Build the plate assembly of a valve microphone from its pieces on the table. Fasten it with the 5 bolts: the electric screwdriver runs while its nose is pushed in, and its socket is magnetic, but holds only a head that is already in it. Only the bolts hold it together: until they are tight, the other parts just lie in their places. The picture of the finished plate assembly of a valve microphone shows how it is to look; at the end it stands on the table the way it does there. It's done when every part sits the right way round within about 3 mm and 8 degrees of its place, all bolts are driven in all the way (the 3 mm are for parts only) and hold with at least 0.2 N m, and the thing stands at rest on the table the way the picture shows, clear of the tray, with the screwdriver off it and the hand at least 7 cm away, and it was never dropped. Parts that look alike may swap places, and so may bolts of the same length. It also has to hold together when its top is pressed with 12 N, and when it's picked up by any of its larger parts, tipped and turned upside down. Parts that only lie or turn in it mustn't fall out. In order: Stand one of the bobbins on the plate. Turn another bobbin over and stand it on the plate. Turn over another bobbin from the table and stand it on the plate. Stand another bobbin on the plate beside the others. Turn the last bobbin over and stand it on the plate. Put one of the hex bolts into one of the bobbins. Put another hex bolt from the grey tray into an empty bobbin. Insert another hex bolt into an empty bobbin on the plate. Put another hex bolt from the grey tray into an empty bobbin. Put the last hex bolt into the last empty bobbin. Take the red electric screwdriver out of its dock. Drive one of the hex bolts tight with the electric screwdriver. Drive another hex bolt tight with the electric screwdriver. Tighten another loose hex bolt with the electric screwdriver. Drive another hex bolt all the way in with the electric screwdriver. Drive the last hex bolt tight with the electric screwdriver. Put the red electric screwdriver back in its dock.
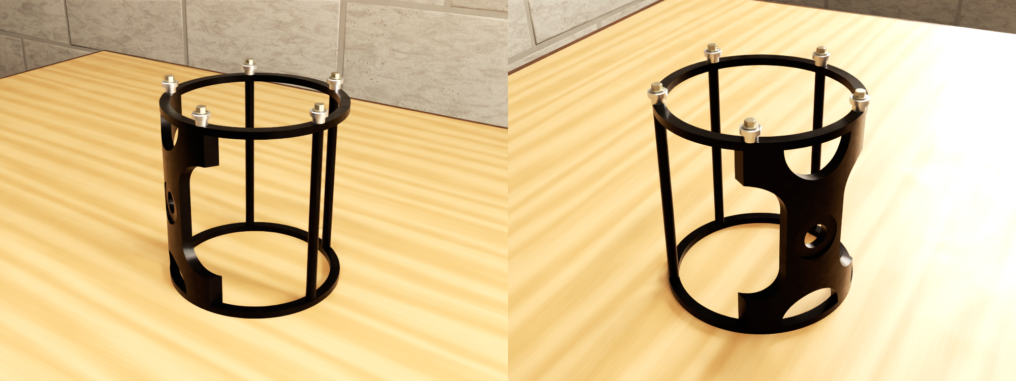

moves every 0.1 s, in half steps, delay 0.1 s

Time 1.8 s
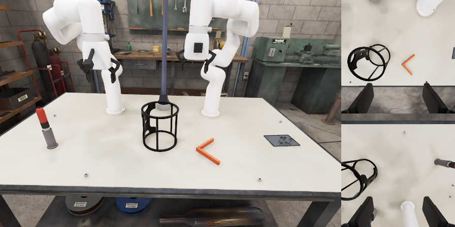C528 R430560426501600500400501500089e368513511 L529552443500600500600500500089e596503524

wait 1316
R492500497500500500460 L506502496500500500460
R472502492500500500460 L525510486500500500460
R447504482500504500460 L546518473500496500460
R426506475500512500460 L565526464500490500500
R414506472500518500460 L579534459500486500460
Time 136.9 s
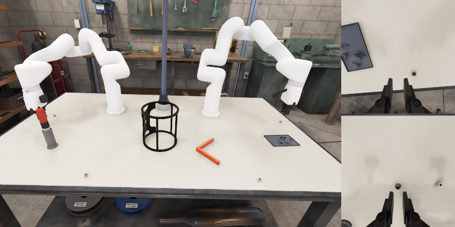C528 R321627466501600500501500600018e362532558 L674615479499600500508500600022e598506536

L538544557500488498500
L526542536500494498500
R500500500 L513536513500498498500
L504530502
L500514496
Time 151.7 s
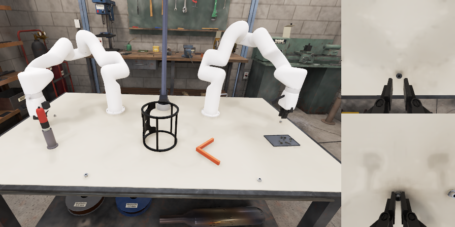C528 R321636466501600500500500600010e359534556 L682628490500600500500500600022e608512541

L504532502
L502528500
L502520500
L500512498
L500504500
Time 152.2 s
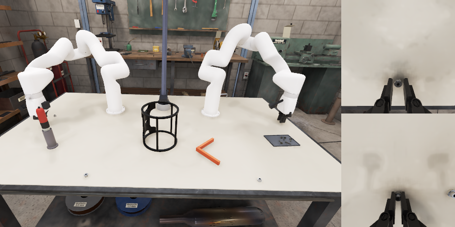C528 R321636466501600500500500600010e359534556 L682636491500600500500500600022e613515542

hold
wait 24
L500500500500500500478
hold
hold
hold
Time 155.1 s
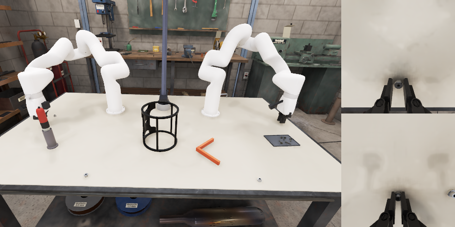C528 R321636466500600500500500600010e359534556 L682637491500600500500500600020e613516542

hold
hold
hold
hold
hold
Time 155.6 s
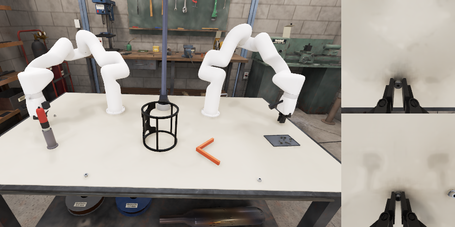C528 R321636466500600500500500600010e359534556 L682637491500600500500500600016e613516542

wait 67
R500490500 L500490500
R500468500 L498466498
R502444498500500496500 L487446487
R510422497501500486500 L466438468
R514410495501500480500e510496507 L449444452e446464466
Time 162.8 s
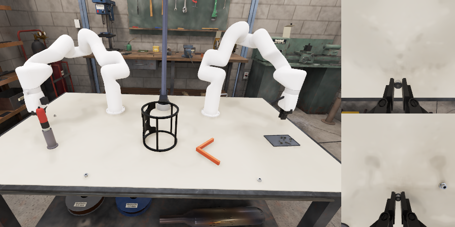C528 R322627465502600500500500600010e361532557 L680628489501600500500500600016e608512541

R519400493500500476500 L442452442
R525396492500500472500 L432458433
R527400490502500472500 L431464429
R529402488502500470500 L429466427
R529400486500500468500 L427470429
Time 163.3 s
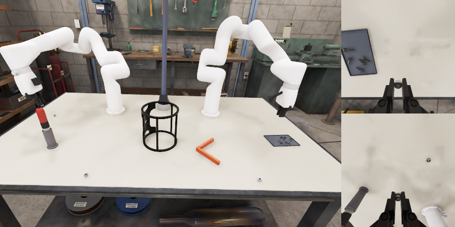C528 R328601463524597499501501600010e364530558 L663616471501600500500500600016e594504534

R531404486500500466500 L428472433
R531400484500500466500 L422470435
R535402486502498466500 L420470442
R539402487502498464500 L420470442
R545406483501500462500 L416472442
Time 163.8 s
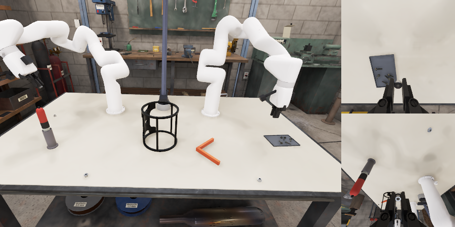C528 R337574460551586499501501600010e360527550 L642608454501600500500500600016e591504537

R552414479500500464500 L411472448
R560426476500500464500 L411470454
R574434471501498462500 L411470454
R580448467501500462500 L413472458
R589462462500500464500 L407472458
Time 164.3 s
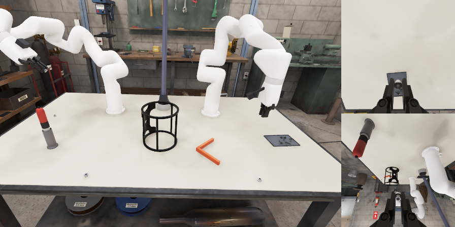C528 R353553453576565499501500600010e357527543 L618600440500600500500500600016e590504538

R591476462498500464500 L406476464
R599488465498500464500 L402474463
R599498465498502466500 L404474465
R597508463500502466500 L406474466
R589516462500502468500 L408478472
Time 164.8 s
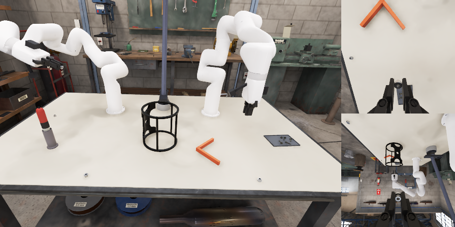C528 R379549443592538500500500600010e354530543 L592592430500600500500500600016e589503534

R589526462498502468500 L405476475
R591532464498502470500 L401474477
R590536468500502472500 L403476479
R588536468500502474500 L401476481
R586536470502502478500 L399478483
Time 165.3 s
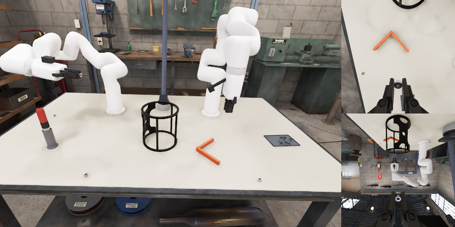C528 R403556434599512500500500600010e349536540 L565586424500600500500500600016e586501527

R576532471501502482500 L403478485
R566528474499502488500e486510467 L401480489
R554524480 L396482491
R539518485500502498500 L398486495
R525514490 L400486499
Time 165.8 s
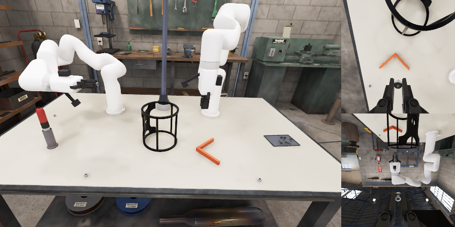C528 R421564427600500500500500600010e344540531 L537580420500600500500500600016e579500518

R510506495 L398486503
L397488507
L401492513
L399494517
L399496517
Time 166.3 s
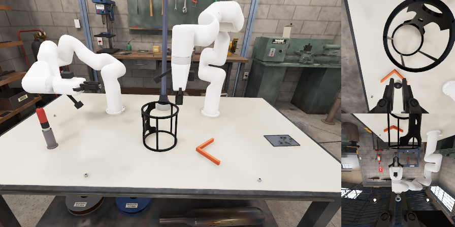C528 R423565426600500499501500600010e344541529 L509577423500600500500500600016e570500511

L398498519
L400500521
L404502522
L408508522
L417518518
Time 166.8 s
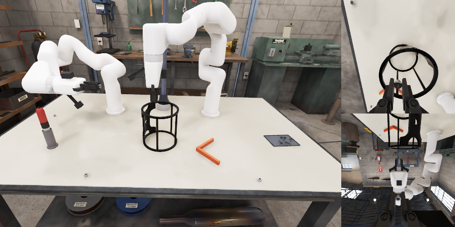C528 R423565426600500499501500600010e344541529 L482577428500600500500500600016e559503503

L437530514e461514487
L464534506
L484534501
L498526500
L500514502
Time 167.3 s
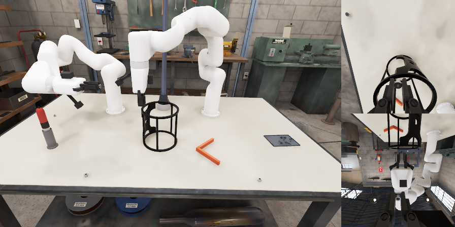C528 R423565426600500499501500600010e344541529 L470585430500600500500500600016e550507499

hold
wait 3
L500500498
hold
hold
hold
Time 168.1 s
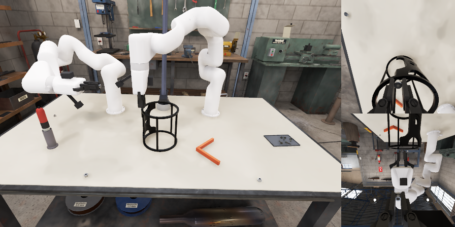C528 R423565426600500499501500600010e344541529 L470586431500600500500500600016e550507499

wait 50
L500502500
L500506502
L500510504
L500510504
L498510502
L500512500
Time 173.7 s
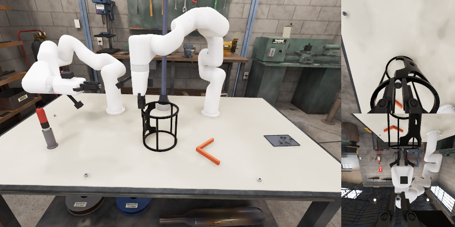C528 R423565426600500499501500600010e344541529 L470588431500600500500500600016e550507499

L500512500
L500508500
L500500500
hold
hold
L500500500
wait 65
L500500500500500500514
L500500500500500500508
hold
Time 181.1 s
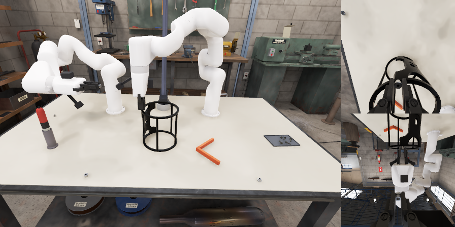C528 R423565426600500499501500600010e344541529 L470589431500600500500500600016e550507499

hold
hold
hold
R494498500 L500494500500500502500
R474496500 L502474500500500504500
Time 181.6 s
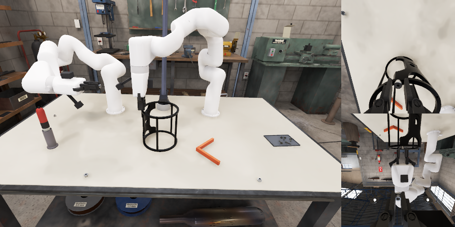C528 R423565426600500499501500600010e344541529 L470589431500600500500500600024e550507499

R468486498 L506456498499500510500
R502460498 L514452497500500528503
R548438501 L526462496503500546503
R570432501 L532466494502500556503
R574438499 L532474498500500556497
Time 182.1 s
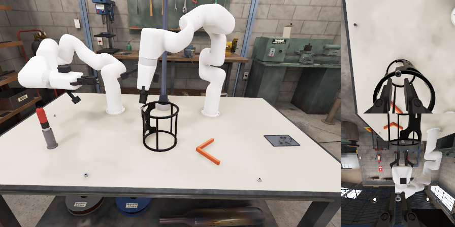C528 R424557426600500500500500600010e345539530 L473580431480598500501500600024e560503505

R578442499 L534480496500500556500
R580444499 L537480492500498558500
R582448500 L535484492500498558500
R590458500 L534486494502500560500
R596480503 L538486495502500560500
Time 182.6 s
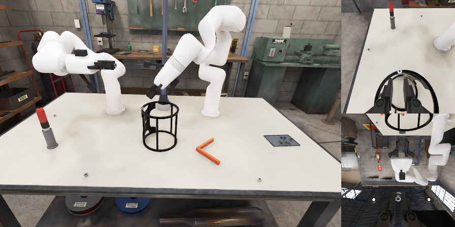C528 R445541425600500500500500600010e347534525 L482573430433574500501500600021e575500516

R590506502 L536486496500500558500
R580538499 L538486495500500558500
R566566499 L538484495502500558500
R552582500 L540482495500500554500
R548582503 L542484495501500548500
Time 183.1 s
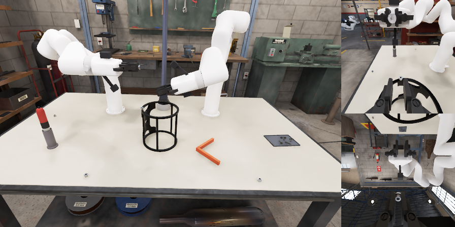C528 R468546425600500500500500600010e348532512 L492569428404528500500500600021e579500516

R550576503 L549486493502500536500
R550562501 L547490493500502522500
R550544501 L541492493499502512500
R546524501 L528498498
R538510499 L514496497
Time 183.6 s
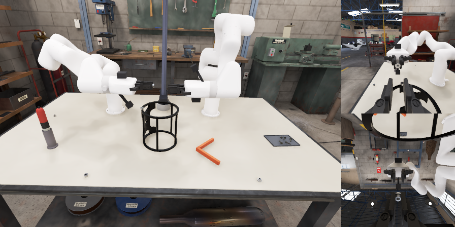C528 R481563426600499500500500600010e349538495 L504566427400501500500500600021e577500510

R528504498 L504500500
R514500499
L500500500
hold
hold
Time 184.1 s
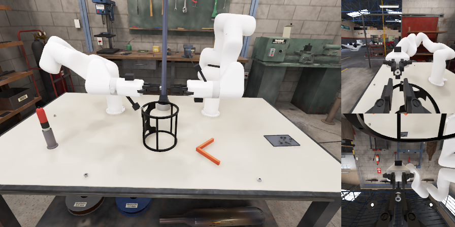C528 R488565426600500499501500600010e351539489 L506565426400500500500500600021e577500510

hold
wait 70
L490500499
L476498498
L462498499
L458498499
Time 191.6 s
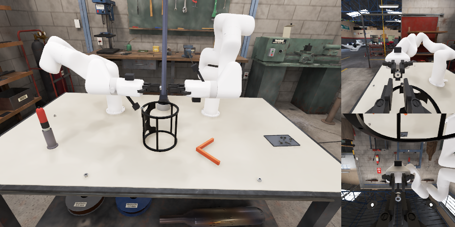C528 R488565426600500499501500600010e351539489 L502565426400500501501500600021e576500510

L464500502
L470498500
L484498499
hold
hold
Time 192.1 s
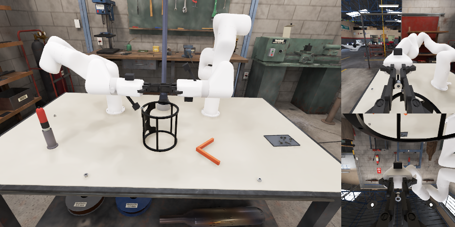C528 R488565426600500499501500600010e351539489 L494565426400500501501500600021e574501509

L500500500
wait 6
L500500500500500502479
hold
hold
hold
hold
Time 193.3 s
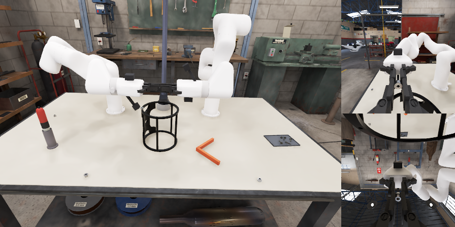C528 R488565426600500499501500600010e351539489 L494565426400499501501500600016e574501509

hold
hold
hold
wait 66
R500500500500500500514
R500500500500500500510
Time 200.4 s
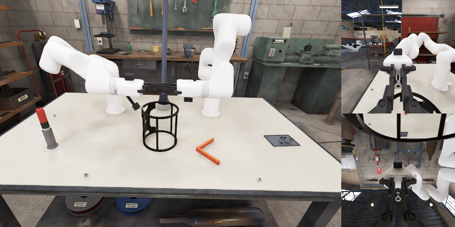C528 R488565426600500499501500600010e351539489 L494565426400499501501500600015e574501509

hold
hold
R492500499500500500497 L506500500500500498500
R470500498 L524502500500500496500
R446504498500500504500 L536506494501500490500
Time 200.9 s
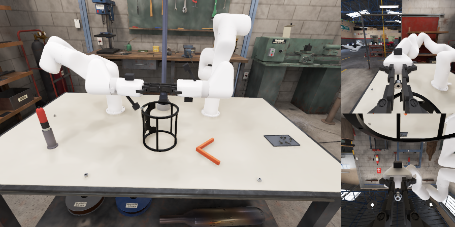C528 R487565426600500499501500600018e350539490 L495565426400500501501500600015e575501509

R422512499499500510500 L527512488500502470500
R408520502501498514500 L507516482499502452500
R396524499501500518500 L491516479500500444500
R394528499501498520500 L483520483500500442500
R396528499500498522500 L479516485498500440500
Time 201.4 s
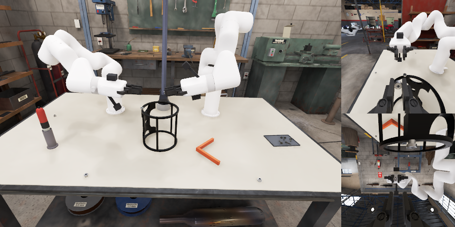C528 R465568426600510498502500600018e349531510 L500568423405530501501499600015e578500514

R394530497500498524500 L481514485498498440500
R398530501500498526500e531464544 L479512487498498442500
R397532505500498526500 L479514487498500442500
R401530511500498526500 L481516487500500442500
R397534517500498528500 L481518489500500440500
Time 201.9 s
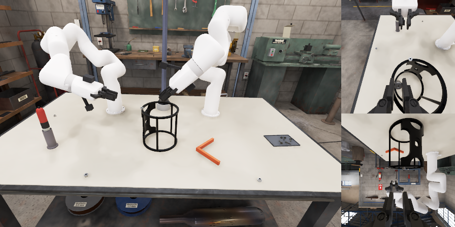C528 R438576426595531499501500600018e356523525 L495572418433575500500500600015e574500513

R400532523500498530500 L485518489500500442500
R396530525502498530500 L485520489500500442500
R404530528502498530500 L489526489500500446500
R402532529500498530500 L489530491499500450500
R406530530500498530500 L492534495500500464500e448520470
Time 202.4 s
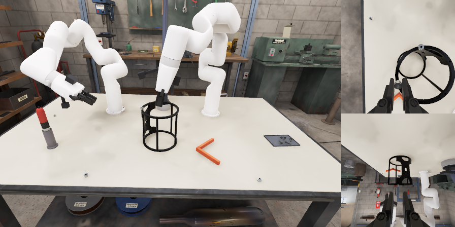C528 R410585432583556498502500600018e364518535 L491577415481598500500500600015e562503503

R401528533502498532500 L494538498502500476500
R403530537502498532500 L498538500
R407530540500500530500 L500528502
R403530543500500532500 L502516502
R407530544502498532500
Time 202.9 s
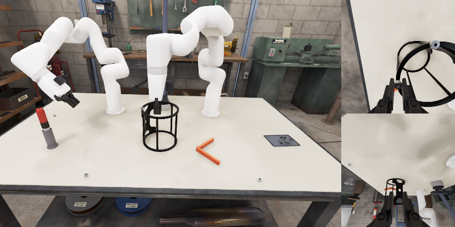C528 R384593442565576499501501600018e371514541 L489586414500600500500500600015e553506498

R409530546502498530500 L500500500
R408530550500500530500
R412530552500500530500
R416532556500498530500
R418530559500498528500
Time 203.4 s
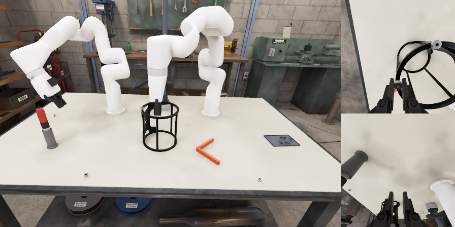C528 R359602455541591499501501600018e378513548 L489587414500600500500500600015e554506498

R418530563500500528500
R424528563500500526500
R427530567500500524500
R429534573500500524500
R433536576500500522500
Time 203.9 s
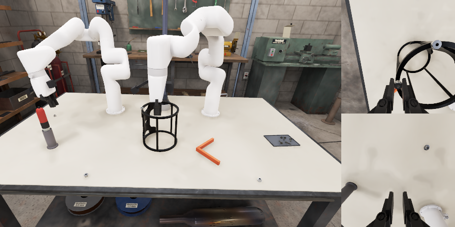C528 R337610473518598499500501600018e386513554 L489587414500600500500500600015e554506498

R437536570501500520500
R444538560501500518500
R457542549499500514500
R469544536499500508500
R487542517
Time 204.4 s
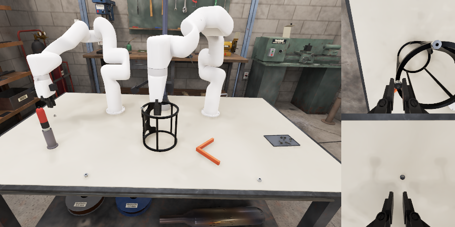C528 R321620491502600499501501600018e390513557 L489587414500600500500500600015e554506498

R496532504
R502518500
R500504498
hold
hold
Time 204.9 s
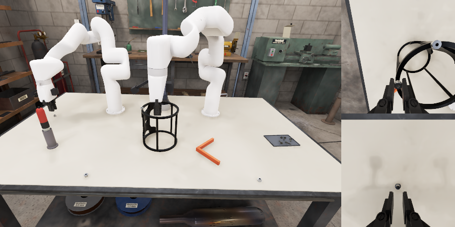C528 R319627493501600500501500600018e387513555 L489587414500600500500500600015e554506498

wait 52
L498504500
L496508500
L496512500
L496512500
L498512500
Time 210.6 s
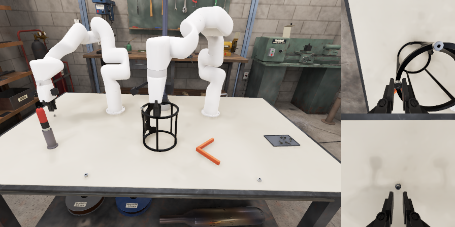C528 R319627493500600500501500600018e387513555 L489588414500600500500500600015e553506497

L500510500
L500500500
hold
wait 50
R500506500
R500518500
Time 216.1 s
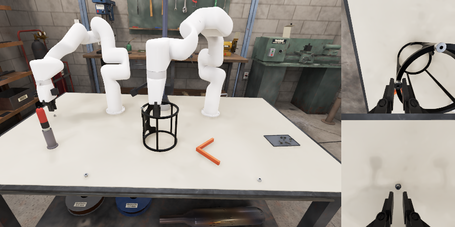C528 R319627493500600499501501600018e387513555 L488590414500600500500500600015e553506497

R500530502
R500534502
R500532502
R500522500500500500500
R500514500
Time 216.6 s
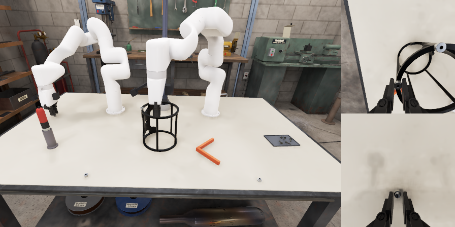C528 R319635493501600500501500600018e382514553 L488590414500600500500500600015e553506497

hold
hold
hold
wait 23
R500500500500500500482
hold
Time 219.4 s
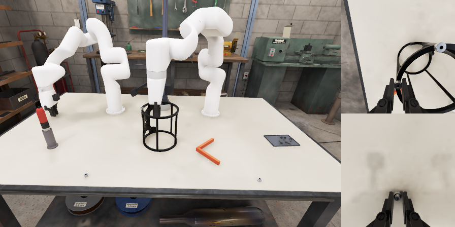C528 R319636493501600500501500600018e380515553 L488590414500600500500500600015e553506497

hold
hold
hold
hold
hold
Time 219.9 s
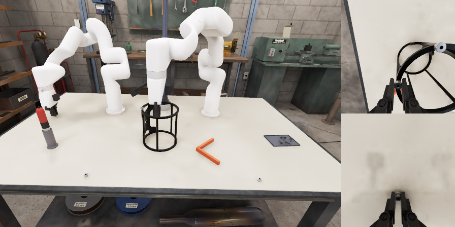C528 R319636493501600500501500600010e380515553 L488590414500600500500500600015e553506497

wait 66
L500500500500500502514
L500500500500500502509
hold
hold
hold
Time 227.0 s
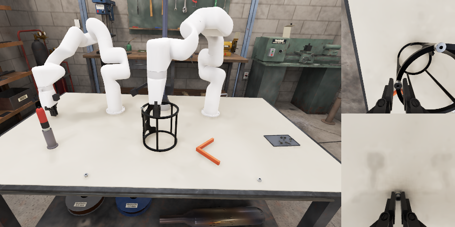C528 R319636493501600500501500600010e380515553 L488590414499600500500500600023e553506497

R500486498 L502486500
R502464496 L502466500500500502497
R511440487500500496500 L502454502501500518500
R524424476501500488500 L504464506501500538500
R533414464501500484500 L510472505501500550500
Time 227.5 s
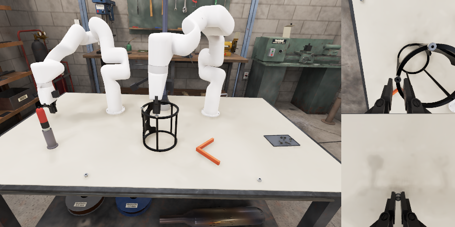C528 R320629492502600499501501600010e386513554 L489584415493600500500500600021e556505499

R541412457499500482500 L509474509500500556500
R545414451499500480500 L511476509500500558500
R545418451501500478500 L511480509500500558500
R548420449502500476500 L513484511500498558500
R552422447500500476500 L513484511500498558500
